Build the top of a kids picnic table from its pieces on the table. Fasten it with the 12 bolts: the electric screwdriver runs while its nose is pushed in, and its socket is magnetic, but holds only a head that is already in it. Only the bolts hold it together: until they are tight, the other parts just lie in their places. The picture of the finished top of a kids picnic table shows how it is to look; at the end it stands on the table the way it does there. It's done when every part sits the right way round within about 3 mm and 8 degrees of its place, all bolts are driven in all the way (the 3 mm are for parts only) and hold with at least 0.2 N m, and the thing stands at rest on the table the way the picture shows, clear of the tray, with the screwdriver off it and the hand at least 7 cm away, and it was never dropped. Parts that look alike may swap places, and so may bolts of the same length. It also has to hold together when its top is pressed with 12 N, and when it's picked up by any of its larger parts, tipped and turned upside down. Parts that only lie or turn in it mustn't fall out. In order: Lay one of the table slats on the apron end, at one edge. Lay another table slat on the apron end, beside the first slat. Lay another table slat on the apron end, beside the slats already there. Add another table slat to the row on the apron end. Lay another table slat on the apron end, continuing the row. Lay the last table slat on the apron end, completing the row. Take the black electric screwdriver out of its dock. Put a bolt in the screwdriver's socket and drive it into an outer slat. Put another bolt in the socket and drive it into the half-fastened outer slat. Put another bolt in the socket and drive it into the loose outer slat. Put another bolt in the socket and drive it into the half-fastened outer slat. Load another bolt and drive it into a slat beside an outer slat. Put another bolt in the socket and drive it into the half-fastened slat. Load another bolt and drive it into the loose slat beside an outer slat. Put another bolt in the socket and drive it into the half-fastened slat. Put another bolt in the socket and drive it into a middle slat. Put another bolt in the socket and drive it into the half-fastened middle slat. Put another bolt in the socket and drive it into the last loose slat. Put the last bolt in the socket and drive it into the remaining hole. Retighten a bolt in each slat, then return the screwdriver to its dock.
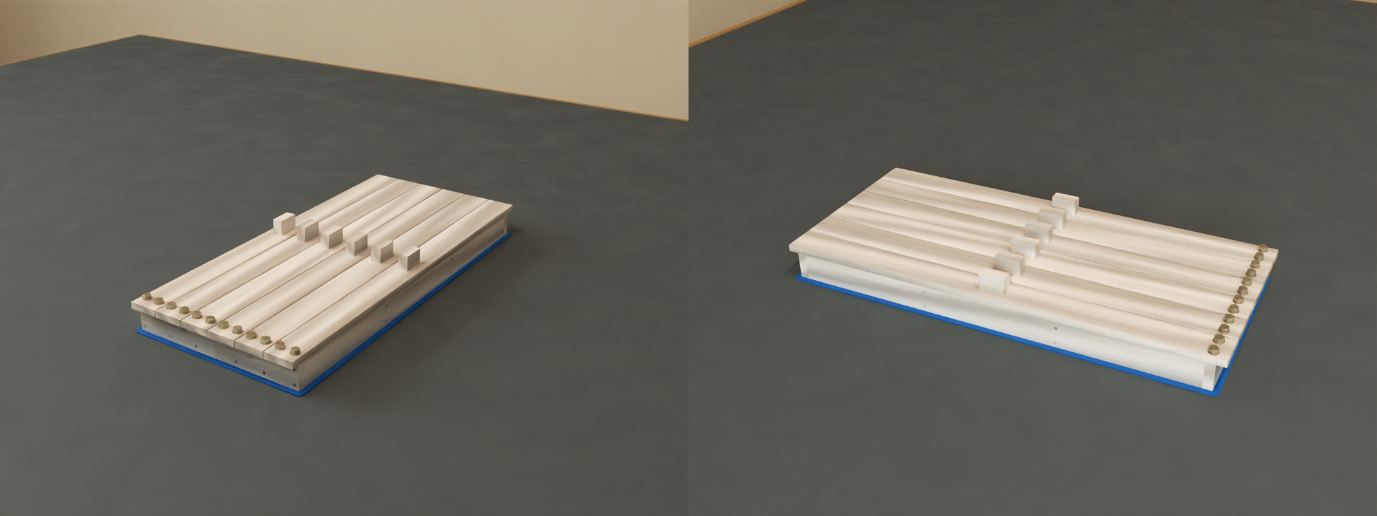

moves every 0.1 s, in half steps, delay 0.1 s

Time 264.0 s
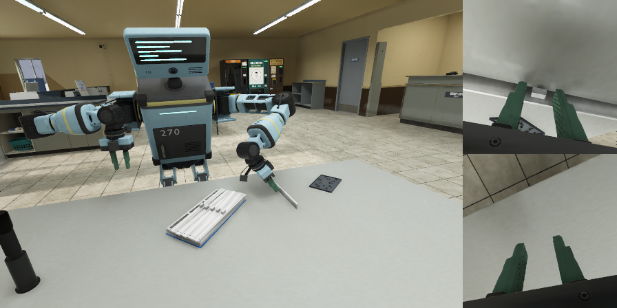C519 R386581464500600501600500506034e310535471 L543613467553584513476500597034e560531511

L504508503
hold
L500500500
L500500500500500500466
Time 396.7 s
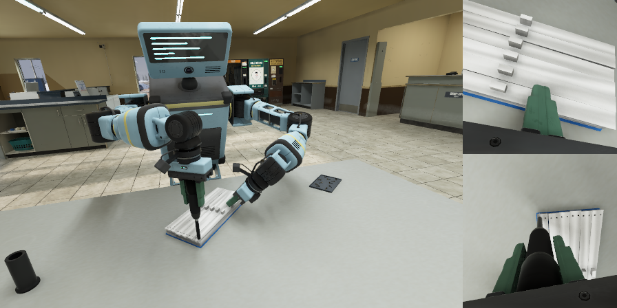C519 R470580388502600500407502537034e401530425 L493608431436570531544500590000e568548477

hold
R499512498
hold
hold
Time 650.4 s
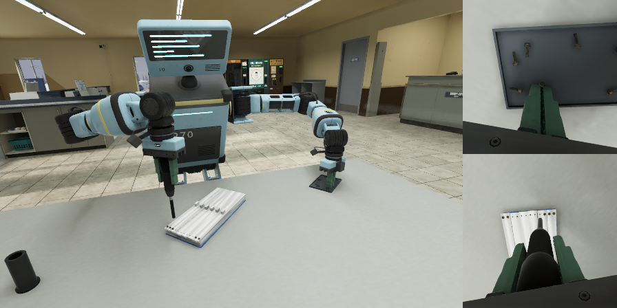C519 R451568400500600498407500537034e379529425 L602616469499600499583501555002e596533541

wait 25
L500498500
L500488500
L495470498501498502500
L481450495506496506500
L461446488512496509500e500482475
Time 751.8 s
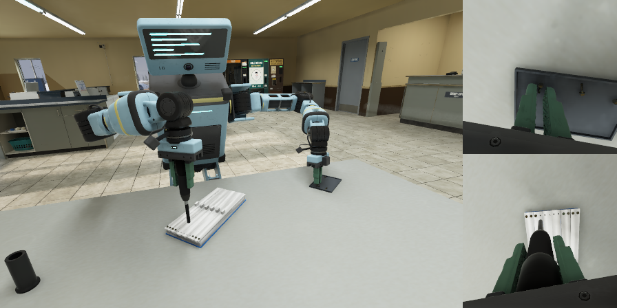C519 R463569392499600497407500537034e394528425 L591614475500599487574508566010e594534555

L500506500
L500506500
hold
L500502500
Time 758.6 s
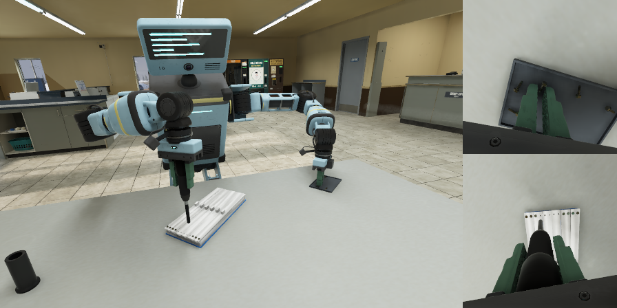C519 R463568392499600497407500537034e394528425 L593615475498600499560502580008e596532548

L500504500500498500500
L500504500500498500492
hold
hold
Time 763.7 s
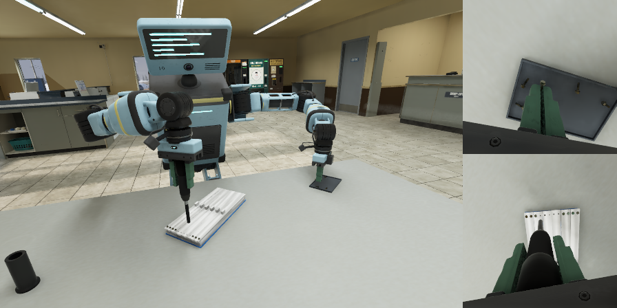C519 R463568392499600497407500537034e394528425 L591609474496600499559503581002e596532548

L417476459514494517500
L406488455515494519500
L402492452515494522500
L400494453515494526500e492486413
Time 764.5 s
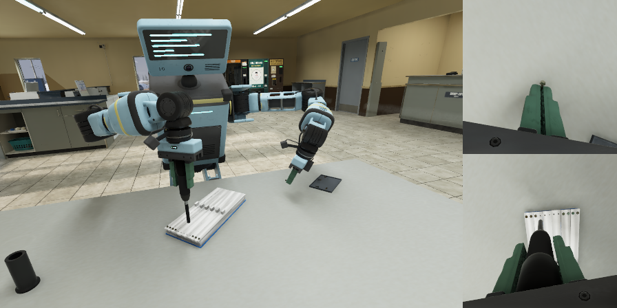C519 R463568392499600497407500537034e394528424 L551602455464591520551502586002e593527517

L405490453518496531500e467514420
L406490456518494531500
L410490459518494531500
L414492461519496533500
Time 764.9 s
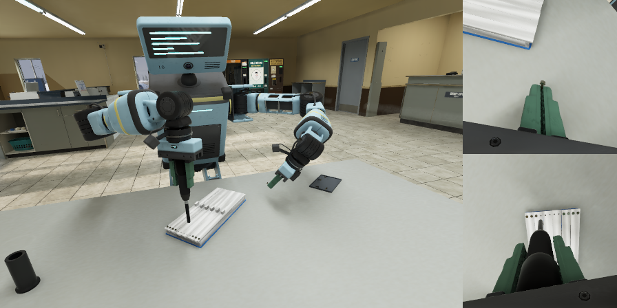C519 R463568392499600497407500537034e394527425 L530599445443576530547501588002e586530499

R501496502 L417488459517498534500e458532438
R503494510 L420490460516496532500
R507488521 L423488461516496532500
R515476540 L424486463516496532500
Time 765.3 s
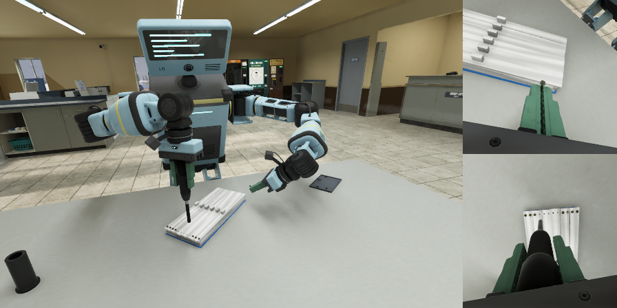C519 R464568394499600497407500537034e394529424 L512597436426556537545501589002e577538486

R523476558e501470502 L426490466517498534500
R527470572 L429490467517498534500e438546459
R529462580498500501500e510450506 L429490469516498532500
R531460584 L427488472515498531500e434542468
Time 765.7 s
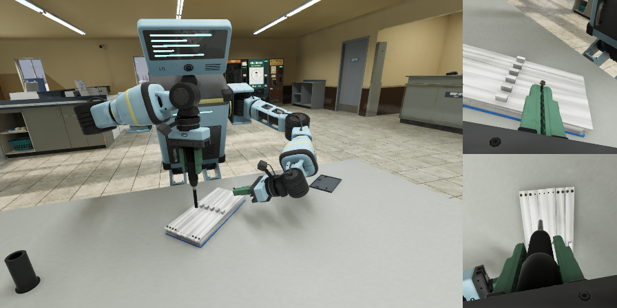C519 R469562407499600496407500537034e395523425 L497594428414530542544501590002e565549476

R528466586 L424496483516498528500
R527464577e523466508 L429492492509498520500
R523478565e519462510 L436502509507498512500
R516492544 L451500511
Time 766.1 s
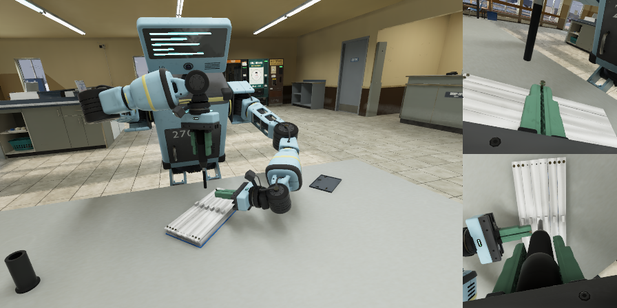C519 R474555424498600495407500537034e399515426 L481593425410510543543500590002e552557470

R509508525 L467506514501500502500
R504508507 L485502506
hold
R500498500
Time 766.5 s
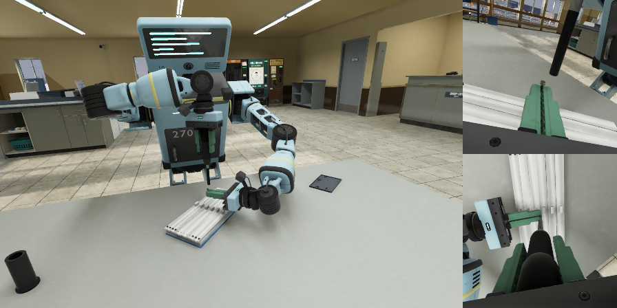C519 R476556429498600496407500537034e401512427 L475593427410508542543500590002e551559470

hold
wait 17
R496502497
R494506494
R493508492
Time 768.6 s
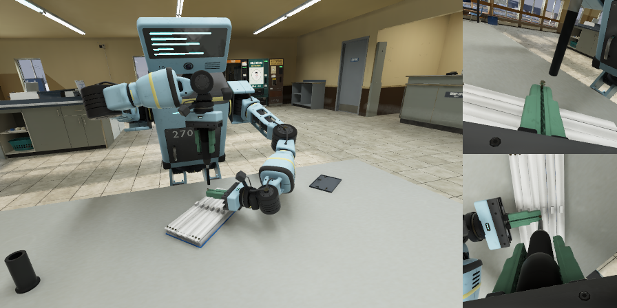C519 R476556428498600496407500537034e401512427 L475593427410508542543500590002e551559470

R494508494
R498506497
R499504498
R500504500
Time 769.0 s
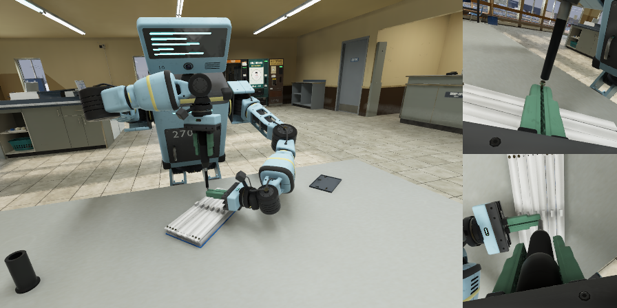C519 R475558427498600496407500537034e400513427 L475593427410508542543500590002e551559470

hold
R501502502
hold
R502502499 L500498500
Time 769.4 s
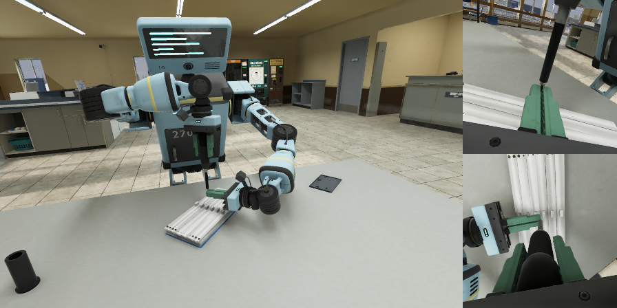C519 R475559427498600496407500537034e400514427 L475593427410508542543500590002e551559470

hold
R502502499
R502504499
R502506499
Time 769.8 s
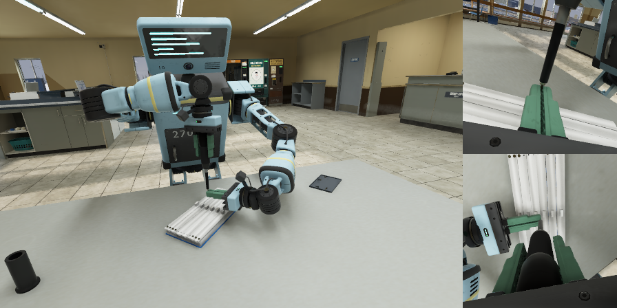C519 R475559427498600496407500537034e400514427 L475594427410509542543500591002e551559470

R500506500
R500508500
R498508501
R498508501
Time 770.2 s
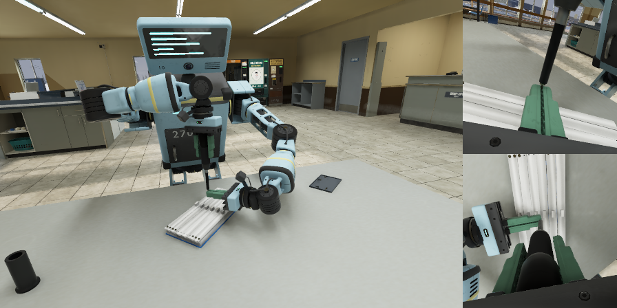C519 R475560427498600496407500537034e400514426 L475594427410509542543500591001e551559470

R498508501
R498510501
L500496500
R500508500
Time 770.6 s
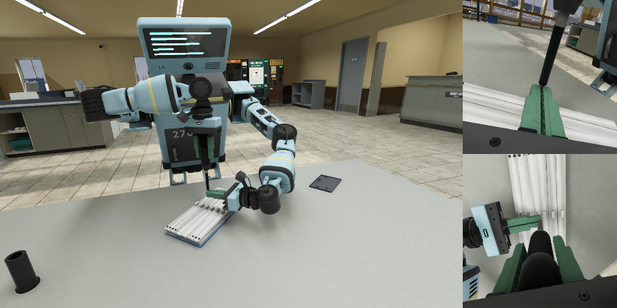C519 R475561427498600496407500537033e400515426 L475594427410509542543500590002e551559470

hold
hold
hold
hold
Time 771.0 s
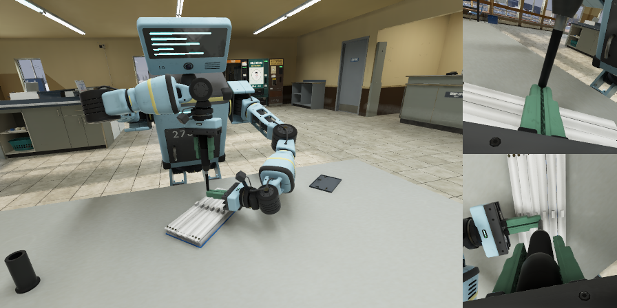C519 R475561427498600496407500537034e400515426 L475594427410509542543500590002e551559470

hold
hold
R498504501
hold
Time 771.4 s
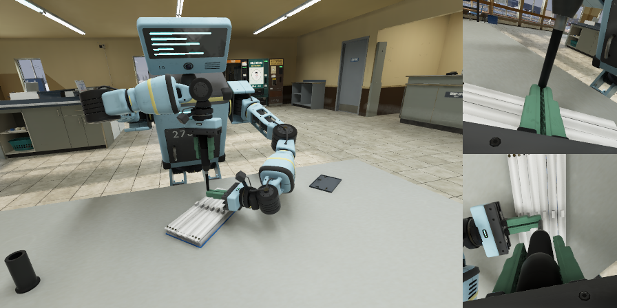C519 R475561427498600496407500537034e400515426 L475594427410509542543500590003e551559470

hold
hold
hold
hold
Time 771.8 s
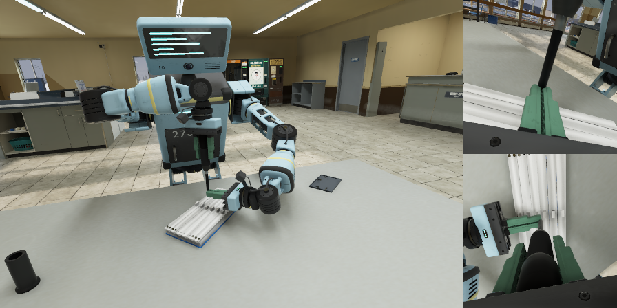C519 R475561427499600496407500537034e400515426 L475594427410509542543500590002e551559470

hold
hold
hold
hold
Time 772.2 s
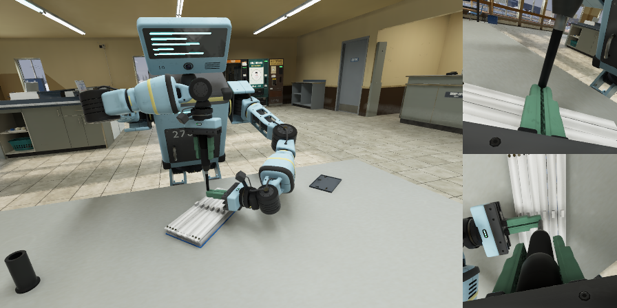C519 R475561427499600496407500537034e400515426 L475594427410509543543500590002e551559470

hold
hold
hold
hold
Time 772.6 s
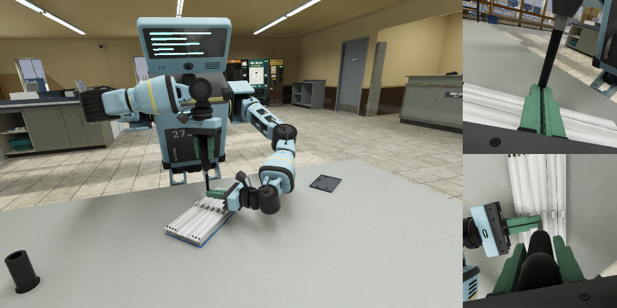C519 R475561427499600496407500537034e400515426 L475594427410509542543500590003e551559470

hold
L500498500501500502514
L500498500501500502510
hold
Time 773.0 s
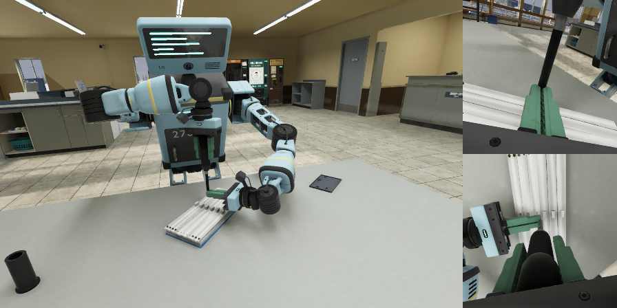C519 R475561427499600496407500537034e400515426 L475594427410509543543500590002e551559470

hold
R498498497 L504500500
R496494489 L511502496499500498500
R489492472 L520510495498500492500
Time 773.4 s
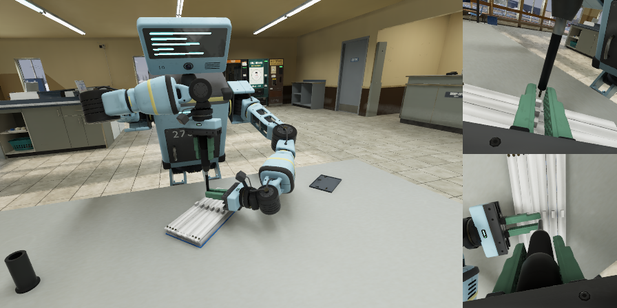C519 R475561427498600496407500537034e399515426 L475593427410508543543500590012e551559470

R479500443 L528518500493500483503
R472512422498500501500 L528522505489500476497
R469522412 L524520510487500473500
R469528408 L519516513485500469500
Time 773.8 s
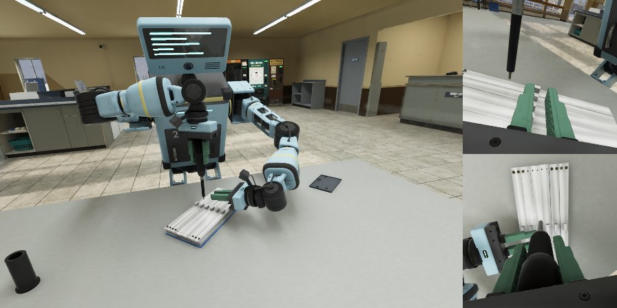C519 R471562416498600496407500537034e396517426 L480596427411520542543500591009e554556471

R471528411501500502500 L515516514485500469500
R476530424 L513514515483500470500
R483532445 L514514517485500469500e526452506
R490530469 L515514514485500469492
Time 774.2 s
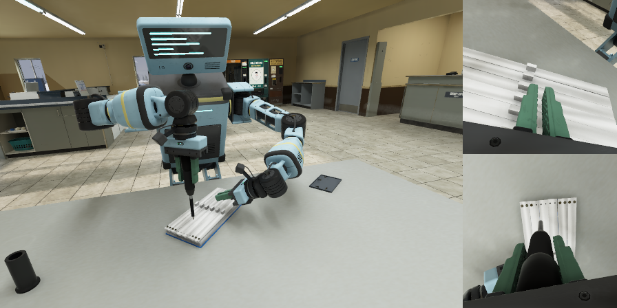C519 R465569397497600498407499537034e394521425 L484600430418544538543501590008e561548473

R495526487 L516514516485500469500
R500516496 L513516515487500473500
R500506500 L510522510490500478500
R500500500 L508524507492502486500
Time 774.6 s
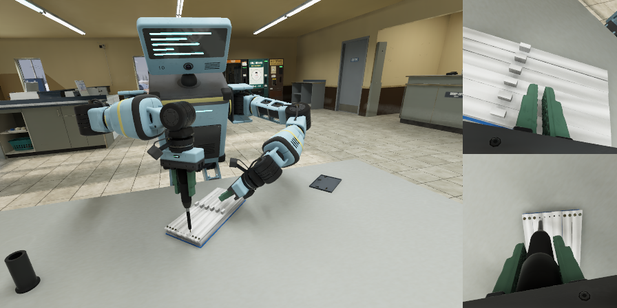C519 R464575392498600497407499537034e394524425 L487603433430564532542501591008e566538474

R500498500 L505520504
L501514502499500498500
hold
hold
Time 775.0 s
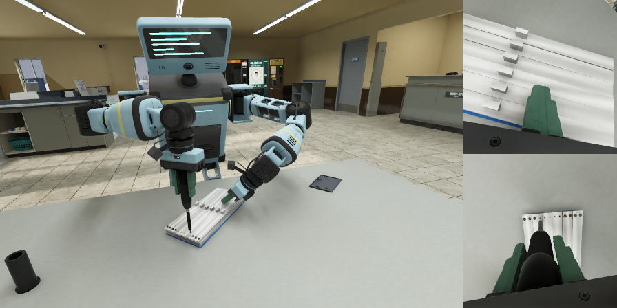C519 R464575392498600497407499537034e394524425 L488607434435570530543502590000e566538474

hold
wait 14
R498500497
R498502492
R498502492
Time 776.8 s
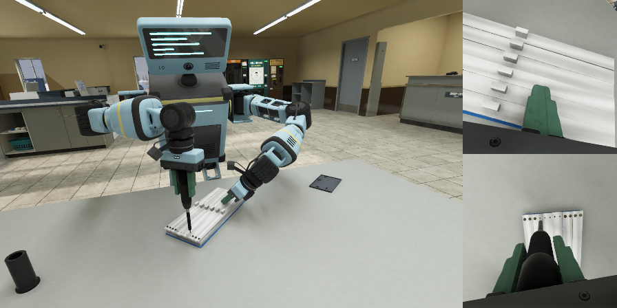C519 R463575392498600497407499537034e394524425 L488607434435570530543502590000e566538474

R498502497
R499502498
R500502500
hold
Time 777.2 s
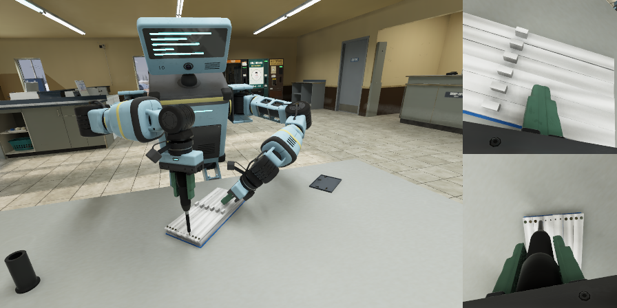C519 R463576391498600497407499537034e394525425 L488607434435570530543502590000e566538474

R501500502
R500502500
hold
R500502500
